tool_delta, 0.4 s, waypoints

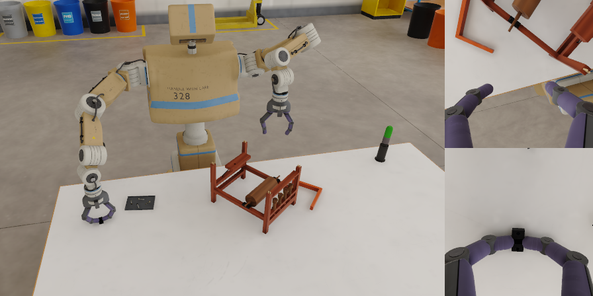R -461 1006 970, 0 100 0, 92 0 40, 10, tips 0 -15 130, 0 12 130. L 223 760 1237, 0 100 0, -100 0 5, 74, tips 0 46 146, 0 -45 147. Base. Camera 1006, 0 56 83, 100 -1 0

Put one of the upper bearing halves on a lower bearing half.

R500500487500500500490t500510495i500484491 L500500500500500500501t500500500i500500500
